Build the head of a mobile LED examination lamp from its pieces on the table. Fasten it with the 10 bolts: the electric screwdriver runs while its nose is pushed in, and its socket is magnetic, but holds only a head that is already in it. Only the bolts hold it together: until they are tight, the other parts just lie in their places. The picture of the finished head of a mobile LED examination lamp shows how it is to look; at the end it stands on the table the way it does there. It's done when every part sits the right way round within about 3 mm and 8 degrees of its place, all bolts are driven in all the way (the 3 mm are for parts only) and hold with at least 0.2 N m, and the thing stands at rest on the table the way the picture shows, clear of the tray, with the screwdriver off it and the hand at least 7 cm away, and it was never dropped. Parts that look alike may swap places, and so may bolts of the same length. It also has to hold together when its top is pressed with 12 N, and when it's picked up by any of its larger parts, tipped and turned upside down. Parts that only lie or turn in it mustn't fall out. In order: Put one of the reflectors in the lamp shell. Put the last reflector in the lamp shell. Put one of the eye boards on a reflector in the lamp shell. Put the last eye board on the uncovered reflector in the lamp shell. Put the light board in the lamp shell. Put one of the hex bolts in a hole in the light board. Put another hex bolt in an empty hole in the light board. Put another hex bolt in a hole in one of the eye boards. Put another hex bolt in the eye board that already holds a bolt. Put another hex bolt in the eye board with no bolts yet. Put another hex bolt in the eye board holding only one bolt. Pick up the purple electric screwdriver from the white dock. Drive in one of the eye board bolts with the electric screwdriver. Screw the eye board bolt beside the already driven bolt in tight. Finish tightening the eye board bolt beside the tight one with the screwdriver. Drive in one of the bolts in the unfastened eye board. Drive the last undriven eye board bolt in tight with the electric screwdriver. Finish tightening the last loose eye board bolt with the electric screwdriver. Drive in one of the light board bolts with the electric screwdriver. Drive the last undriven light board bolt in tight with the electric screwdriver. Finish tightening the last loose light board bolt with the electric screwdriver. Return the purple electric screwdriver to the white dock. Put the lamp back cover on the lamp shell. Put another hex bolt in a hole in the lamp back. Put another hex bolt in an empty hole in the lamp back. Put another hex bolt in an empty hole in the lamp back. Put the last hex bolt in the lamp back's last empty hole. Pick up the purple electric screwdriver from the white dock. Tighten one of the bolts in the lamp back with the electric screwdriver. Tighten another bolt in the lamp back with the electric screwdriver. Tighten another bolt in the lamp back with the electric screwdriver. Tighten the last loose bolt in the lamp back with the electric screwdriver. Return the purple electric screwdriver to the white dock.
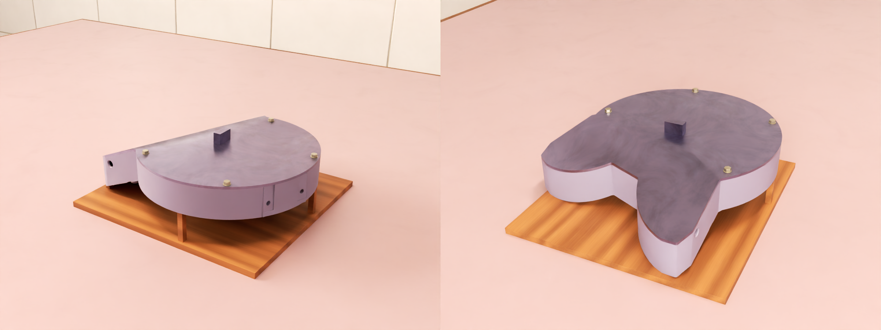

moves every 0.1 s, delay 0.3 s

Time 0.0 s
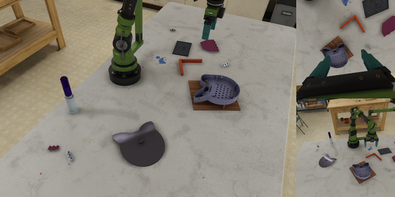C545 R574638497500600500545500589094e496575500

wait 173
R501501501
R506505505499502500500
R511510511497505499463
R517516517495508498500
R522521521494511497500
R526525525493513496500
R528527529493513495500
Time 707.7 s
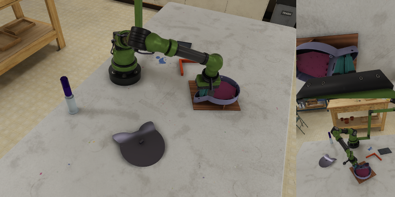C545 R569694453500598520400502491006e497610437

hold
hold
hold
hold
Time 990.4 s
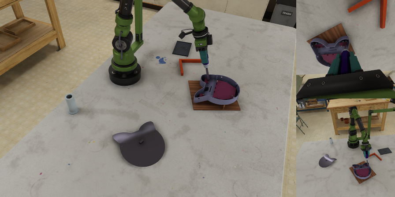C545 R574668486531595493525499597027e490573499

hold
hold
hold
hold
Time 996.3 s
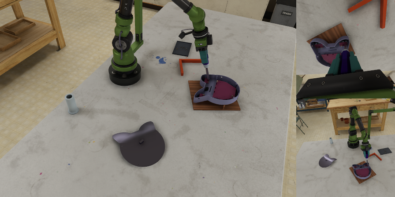C545 R574668486531595493525499597027e490573499

R502499500501500502500
R505498499501500505500
R508497498502500508500
R509497498502500509500
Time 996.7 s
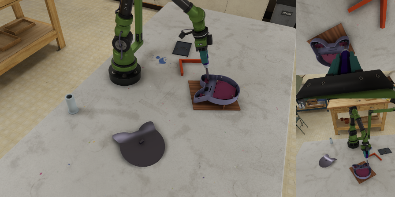C545 R574668486530595493525499597027e490573499

R510498498502500509500
R510499497502500510500
R510499497503500510500
R510499496502500509500
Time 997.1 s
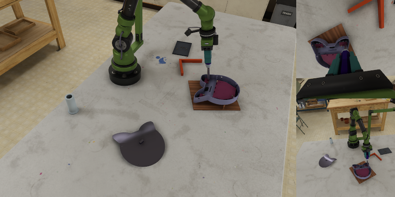C545 R577667485520598495525500597027e497575498

R508500497501500507500
R506500498501500505500
R503500498
R501500499500500501500
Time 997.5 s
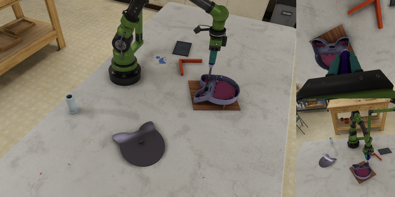C545 R582666484504600499525500597027e507579496

hold
hold
hold
hold
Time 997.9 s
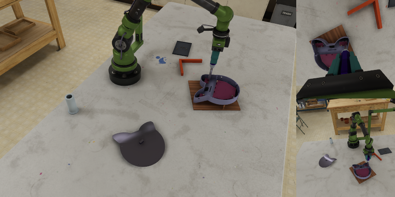C545 R583666484501600501525499597027e511581495

hold
hold
hold
hold
hold
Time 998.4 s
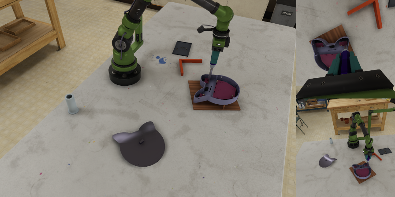C545 R583666484501600501525499597027e511581495

hold
hold
hold
hold
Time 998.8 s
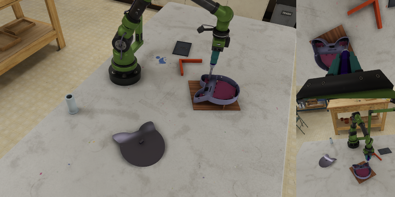C545 R583666484501600501525499597027e511581495

hold
hold
hold
hold
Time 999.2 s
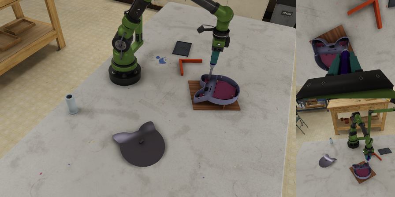C545 R583666484501600501525499597027e511581495

hold
hold
hold
hold
hold
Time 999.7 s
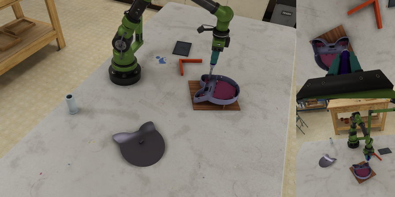C545 R583666484501600501525499597027e511581495

hold
hold
hold
hold
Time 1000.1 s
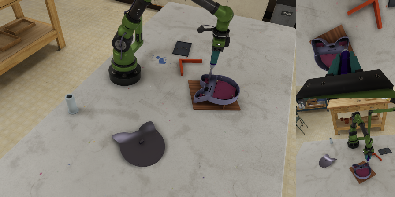C545 R583666484501600501525499597027e511581495

hold
hold
hold
hold
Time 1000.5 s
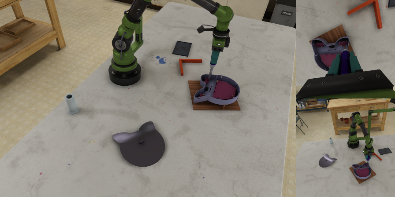C545 R583666484501600501525499597027e511581495

hold
hold
hold
hold
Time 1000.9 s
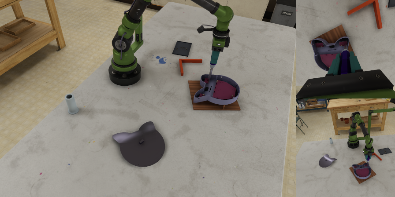C545 R583666484501600501525499597027e511581495

hold
hold
hold
hold
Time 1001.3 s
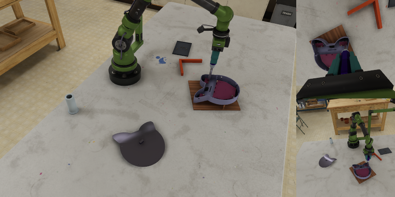C545 R583666484501600501525499597027e511581495

hold
hold
hold
hold
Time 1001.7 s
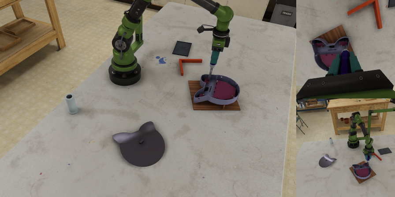C545 R583666484501600501525499597027e511581495

hold
hold
hold
hold
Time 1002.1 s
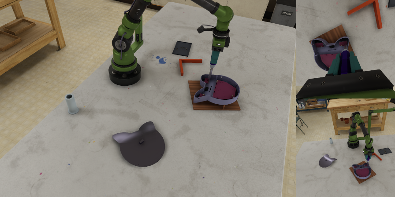C545 R583666484501600501525499597027e511581495

hold
hold
hold
hold
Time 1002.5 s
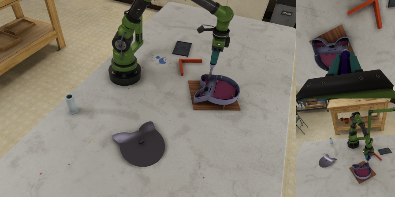C545 R583666484501600501525499597027e511581495

hold
hold
hold
hold
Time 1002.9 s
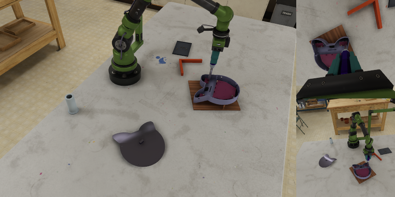C545 R583666484501600501525499597027e511581495

hold
hold
hold
hold
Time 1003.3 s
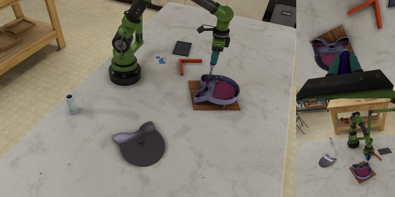C545 R583666484501600501525499597027e511581495

hold
hold
hold
hold
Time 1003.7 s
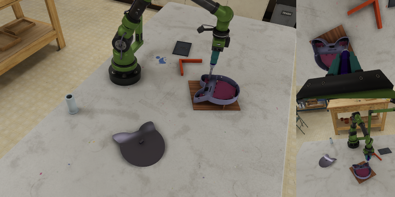C545 R583666484501600501525499597027e511581495

hold
hold
hold
hold
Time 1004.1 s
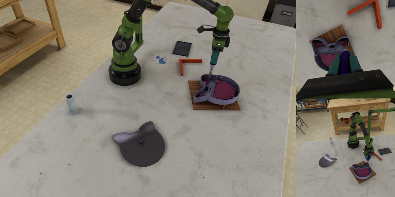C545 R583666484501600501525499597027e511581495

hold
hold
hold
hold
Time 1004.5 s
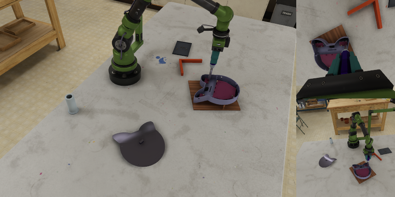C545 R583666484501600501525499597027e511581495

hold
hold
hold
hold
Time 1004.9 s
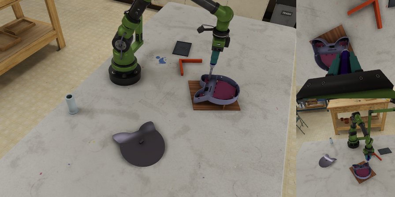C545 R583666484501600501525499597027e511581495

hold
hold
hold
hold
R500502500
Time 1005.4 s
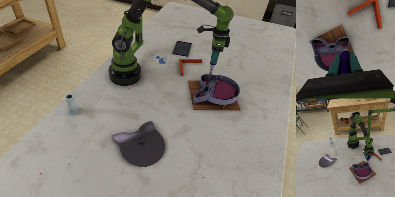C545 R583666484501600501525499597027e511581495

R500504499
R500505499
R500505500
hold
